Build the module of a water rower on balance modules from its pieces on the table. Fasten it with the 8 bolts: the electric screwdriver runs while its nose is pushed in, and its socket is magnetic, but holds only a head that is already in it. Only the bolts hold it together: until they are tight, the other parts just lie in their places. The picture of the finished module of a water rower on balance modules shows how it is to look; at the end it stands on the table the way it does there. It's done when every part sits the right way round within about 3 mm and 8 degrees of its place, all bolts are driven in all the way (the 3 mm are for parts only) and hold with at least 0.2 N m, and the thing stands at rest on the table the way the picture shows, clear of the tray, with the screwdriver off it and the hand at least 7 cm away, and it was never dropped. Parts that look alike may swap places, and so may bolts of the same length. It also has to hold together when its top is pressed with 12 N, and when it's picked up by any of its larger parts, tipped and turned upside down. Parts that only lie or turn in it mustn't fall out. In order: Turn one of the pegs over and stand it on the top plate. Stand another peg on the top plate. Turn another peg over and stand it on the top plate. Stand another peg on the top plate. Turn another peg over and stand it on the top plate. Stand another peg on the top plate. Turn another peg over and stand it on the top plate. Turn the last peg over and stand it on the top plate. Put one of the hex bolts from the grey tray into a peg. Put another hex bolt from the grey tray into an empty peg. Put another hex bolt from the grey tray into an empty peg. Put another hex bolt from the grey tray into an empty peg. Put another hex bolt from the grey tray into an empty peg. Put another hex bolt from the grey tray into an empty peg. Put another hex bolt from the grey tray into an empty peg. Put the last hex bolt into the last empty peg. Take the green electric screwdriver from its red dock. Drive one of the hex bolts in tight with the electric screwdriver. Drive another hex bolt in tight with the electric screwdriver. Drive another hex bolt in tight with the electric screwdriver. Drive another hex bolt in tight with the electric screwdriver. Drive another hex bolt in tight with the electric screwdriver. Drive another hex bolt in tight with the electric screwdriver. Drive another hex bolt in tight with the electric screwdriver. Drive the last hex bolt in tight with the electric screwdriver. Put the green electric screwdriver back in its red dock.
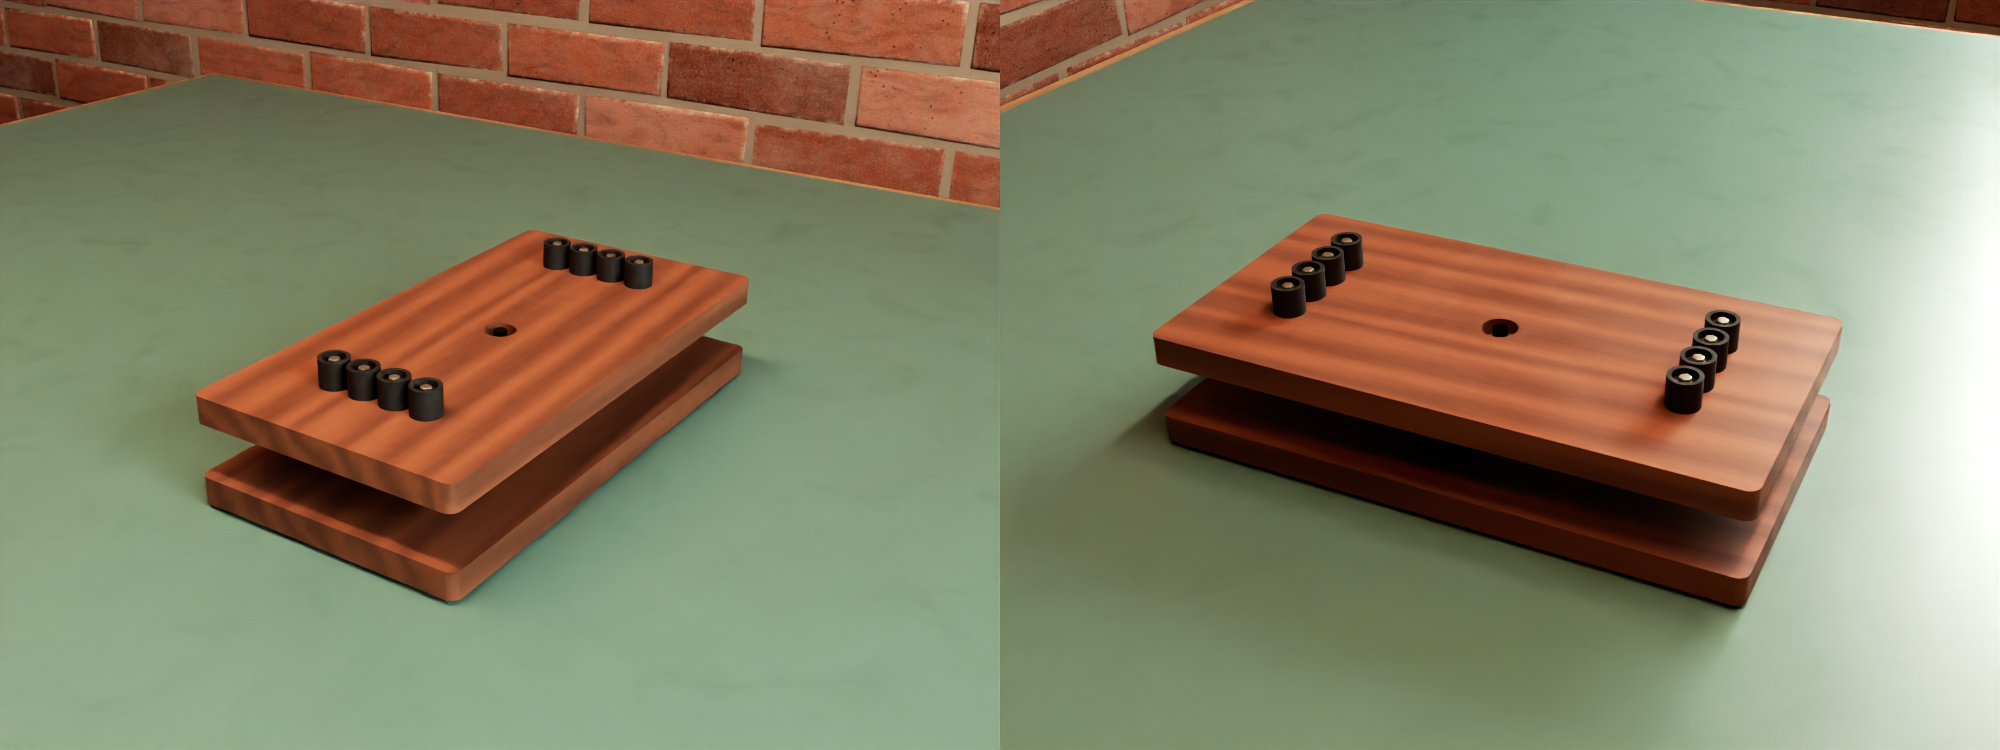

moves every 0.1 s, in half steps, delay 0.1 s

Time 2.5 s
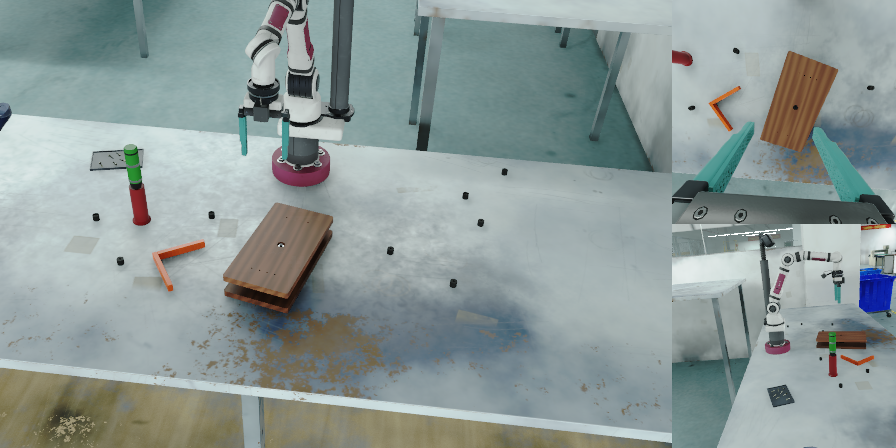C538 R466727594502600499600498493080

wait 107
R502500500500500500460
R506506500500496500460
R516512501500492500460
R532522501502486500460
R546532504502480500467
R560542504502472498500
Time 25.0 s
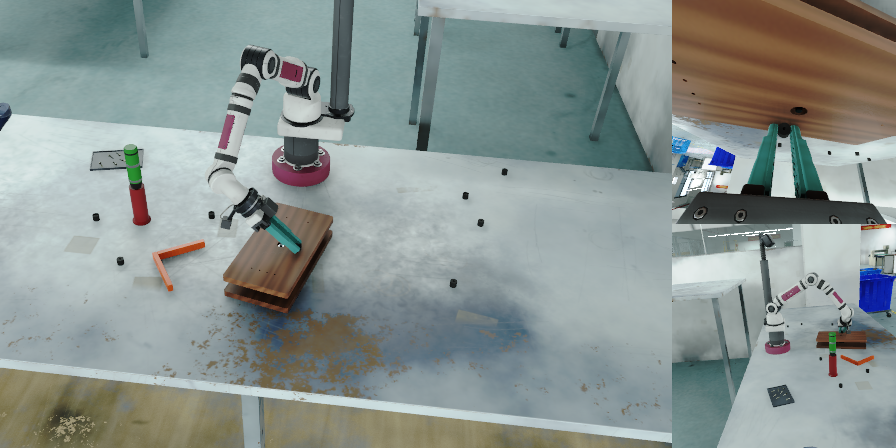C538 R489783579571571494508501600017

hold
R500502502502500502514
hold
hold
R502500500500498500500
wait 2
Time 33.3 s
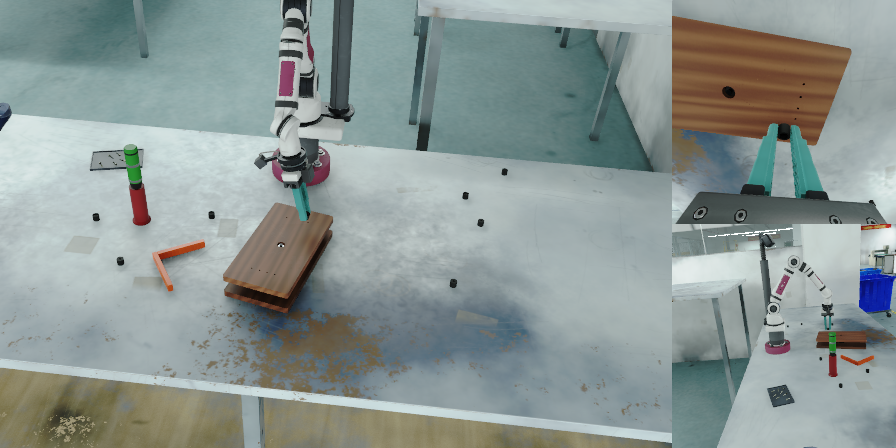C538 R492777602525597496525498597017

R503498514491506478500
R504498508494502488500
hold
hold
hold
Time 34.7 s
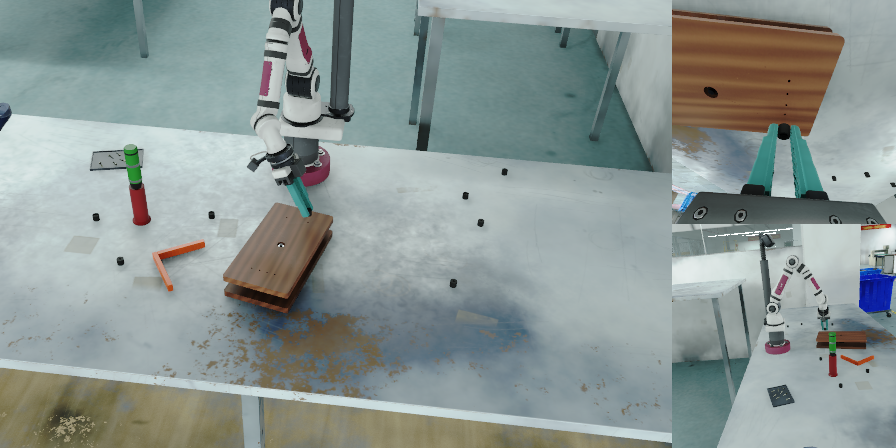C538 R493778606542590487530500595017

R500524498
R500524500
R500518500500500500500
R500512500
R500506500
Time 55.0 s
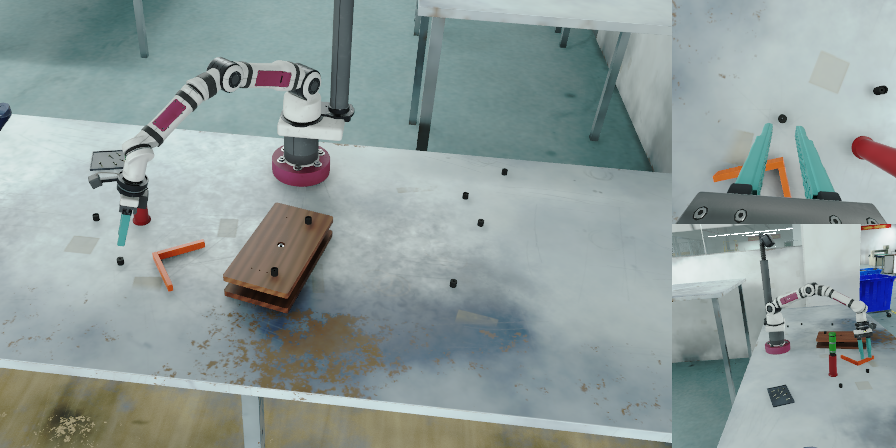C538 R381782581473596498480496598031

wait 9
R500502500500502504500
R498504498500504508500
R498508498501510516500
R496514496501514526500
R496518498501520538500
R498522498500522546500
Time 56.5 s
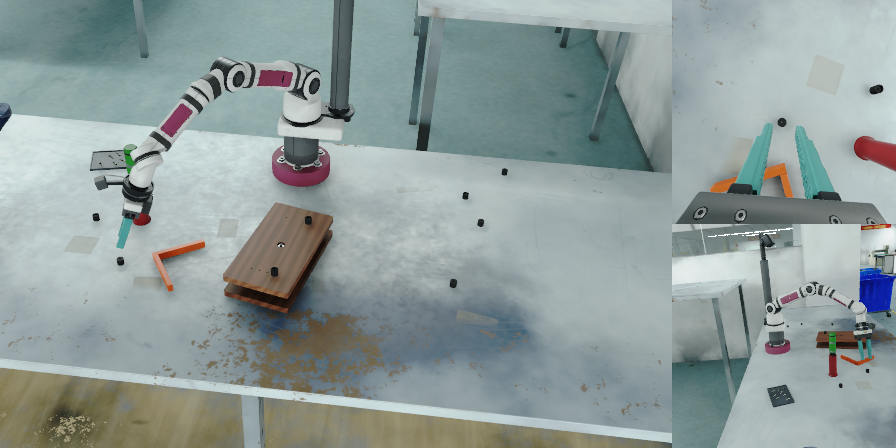C538 R380784581462592500487494599031

R500522498498522546500
R502520498497518540500
R502514498497514530500
R502508500497508520500
R500504500500504512500
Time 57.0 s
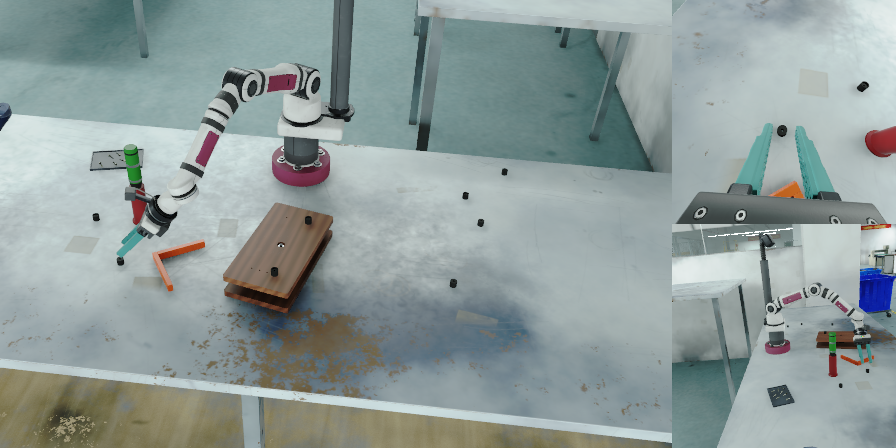C538 R379789581433574508506495600031

R500502500500502504500
hold
hold
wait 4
R500502500
R498506500
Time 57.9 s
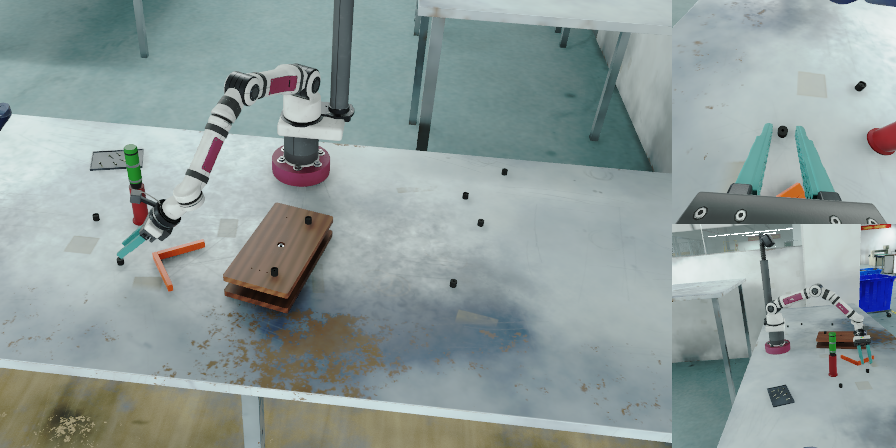C538 R379789581430571509508496600031

R494512502
R492520502
R492526502
R492530500
R492528500
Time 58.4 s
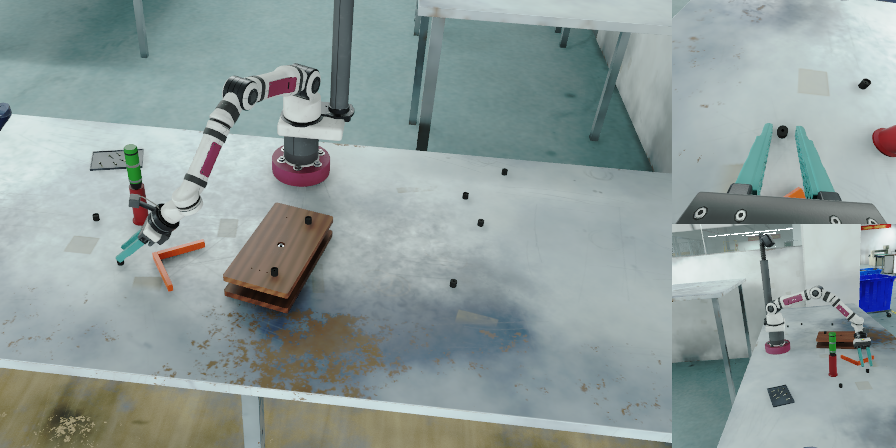C538 R378793581430571509508496600031

R494522500
R498514500
R500508500
hold
hold
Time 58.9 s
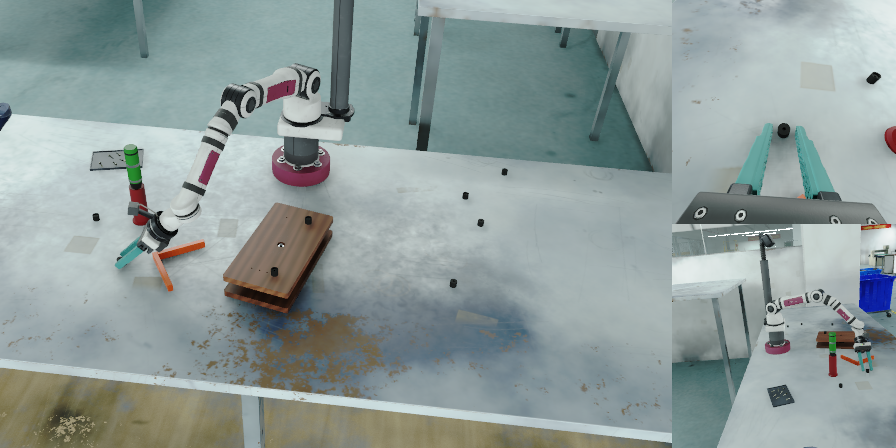C538 R377798581430571509508496600031

R500500500500500500482
hold
hold
hold
R500500502500498500494
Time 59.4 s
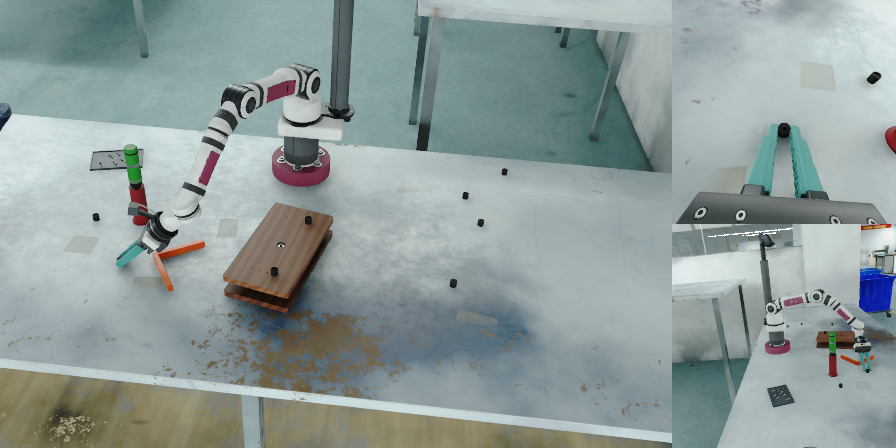C538 R377798581430571509508496600017

R500500502500500500494
R500500500
R500500498500500500500
hold
hold
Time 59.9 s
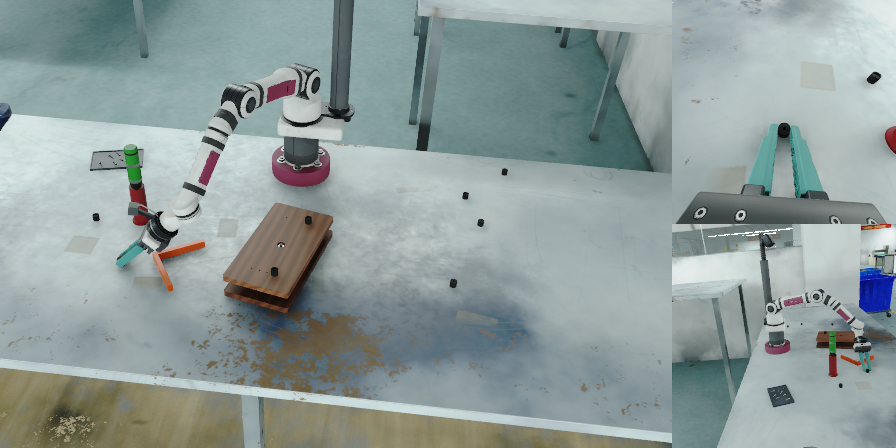C538 R377798581430571509508496600017

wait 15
R500496500
R500490500
R508480500500500496500
R520470501498502490500
R542464500497504478500
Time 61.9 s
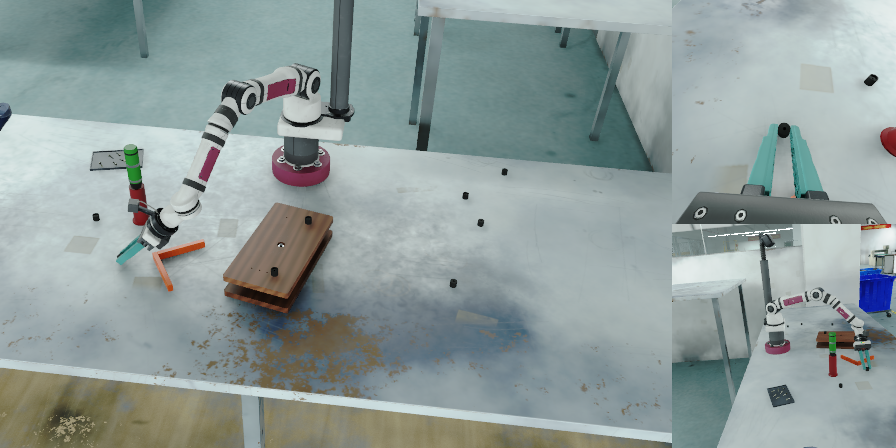C538 R378795581431572508508496600017

R560460496493506468500
R580462497492508458500
R596466497490510448500
R608472496488510442500
R614478494486510437500
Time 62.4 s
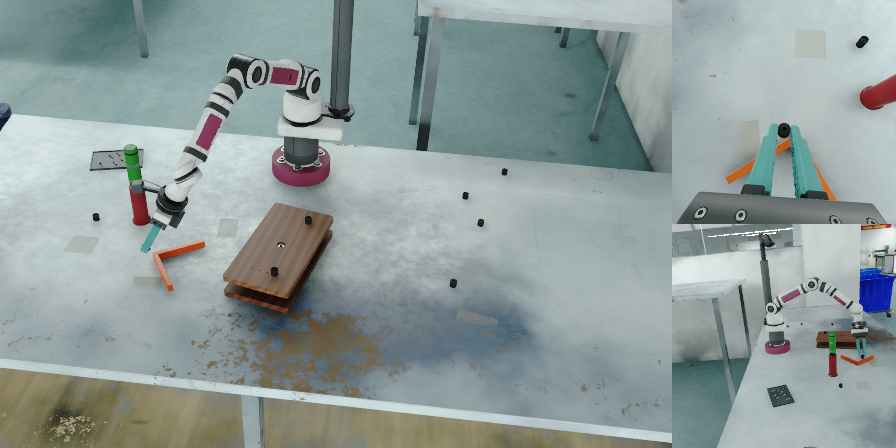C538 R397786580459591506514500599017

R614480494486510437500
R616482494486508435500
R616480490484508435500
R617478488484508435500
R616478490484508435500
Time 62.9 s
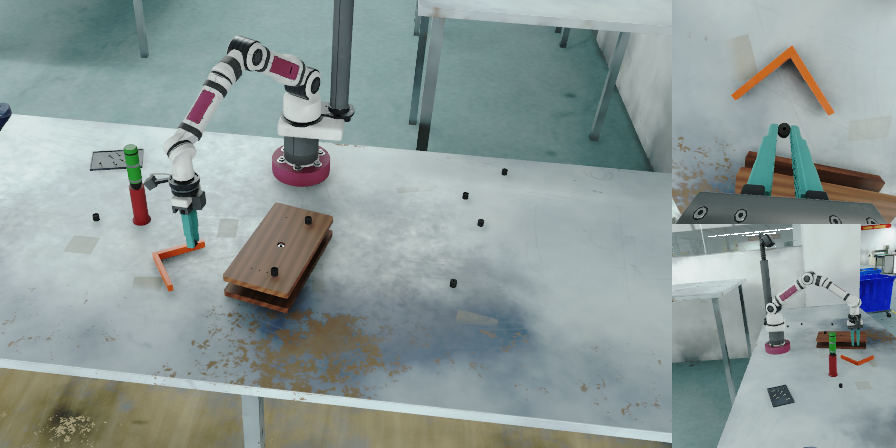C538 R427782579511599494523503597017

R616478492482508435500
R610482492484508439500
R602490494486506443500
R582500493488506454500
R560508494489506464500
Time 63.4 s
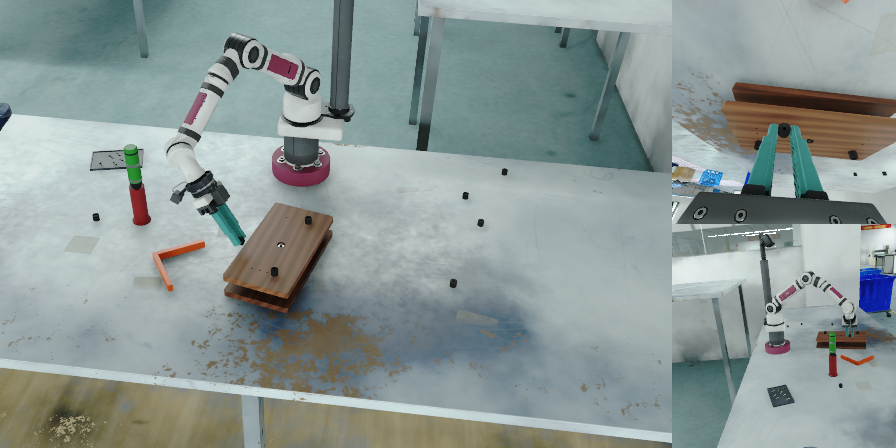C538 R456778577556580481530502595017

R538516497495504478500
R520520499496500488500
R510518500
R504512500
R502508502
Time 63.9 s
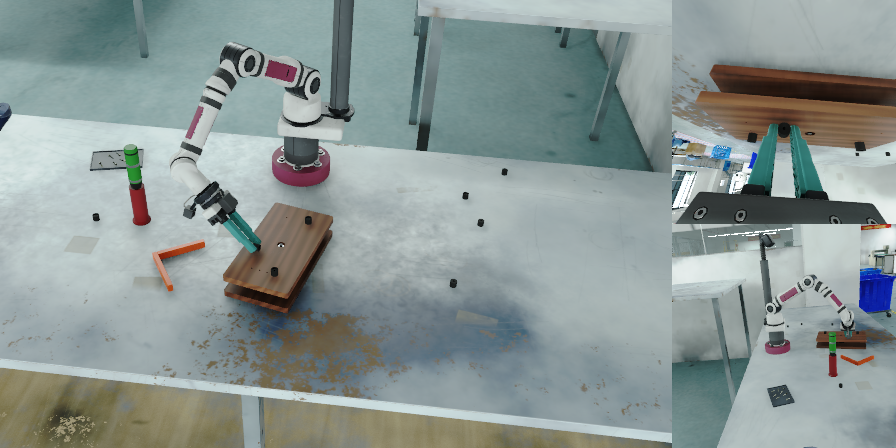C538 R464782576567570476532501595017

R502506500
hold
R500500500
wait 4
R500500500500500500515
R500500500500500500514
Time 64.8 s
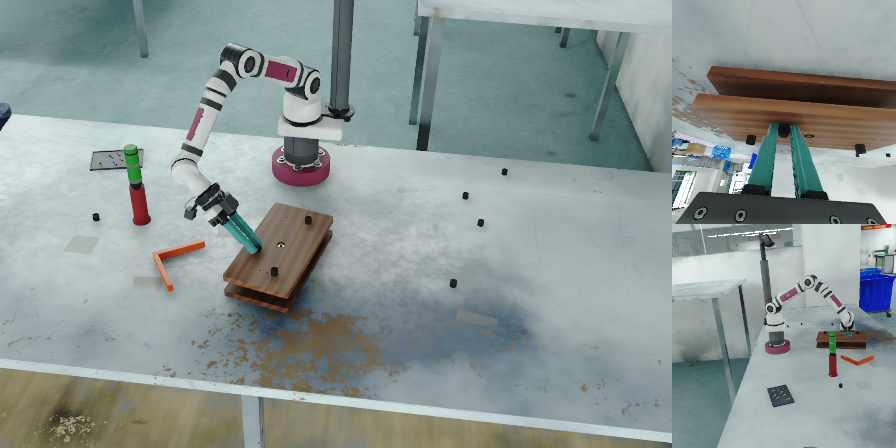C538 R464783576567571476532501595017

hold
hold
hold
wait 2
R500498500502500506500
R500498500506500512500
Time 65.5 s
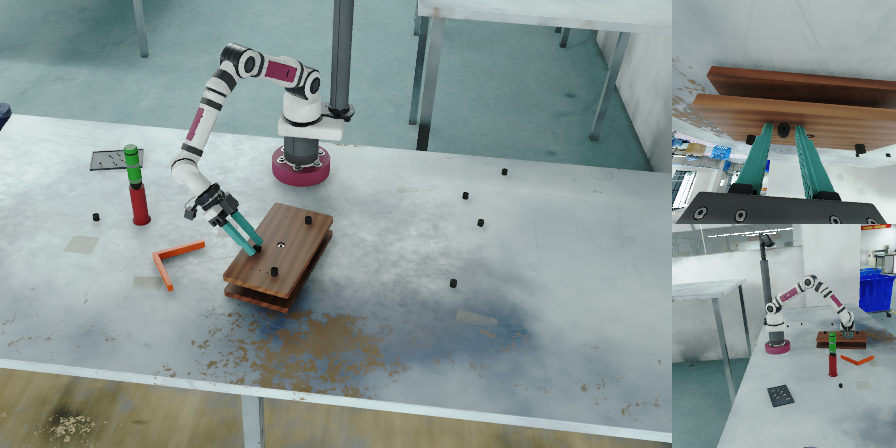C538 R464783576567571476532501595031

R500498500511500524500
R500498502515500537500
R502498504520500549500
R500498504524500557500
R500498502526500561500
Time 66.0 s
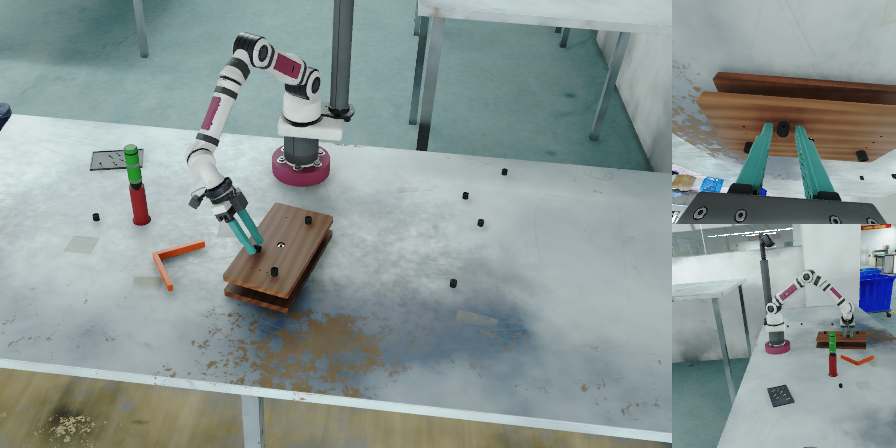C538 R464783577546587485532499595031

R500498500526500563500
R498498500524500565500
R498498500524500563500
R498500500526500563500
R498500502526500565500
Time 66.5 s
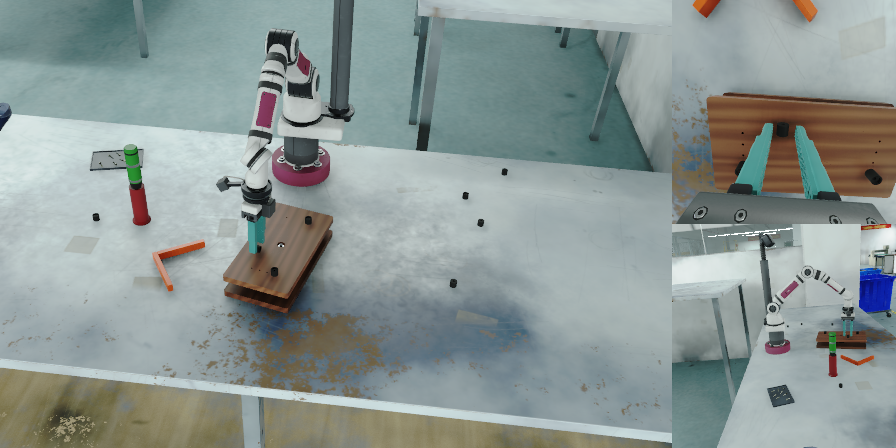C538 R462782577493600505533497594031

R498500502526500565500
R498500502526500563500
R500502504526500563500
R500502504524500563500
R500502502522500557500
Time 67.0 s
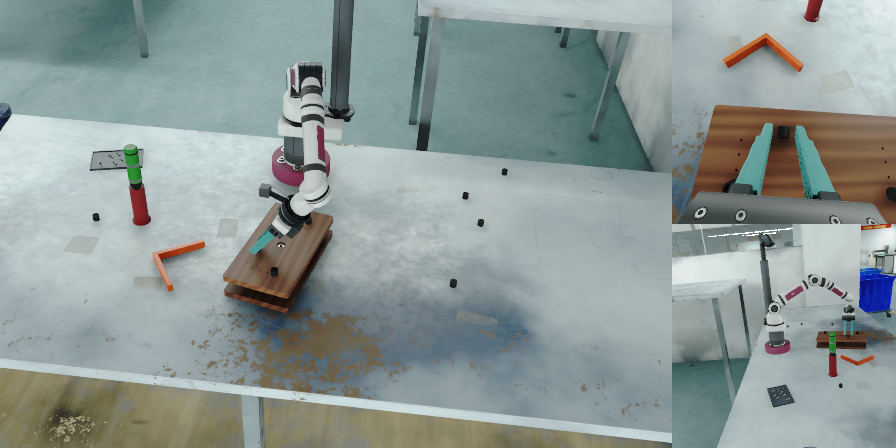C538 R461780577442577526535495593031

R500502502520500549500
R500504504515500535500
R500504504509500522500
R500504504506500512500
hold
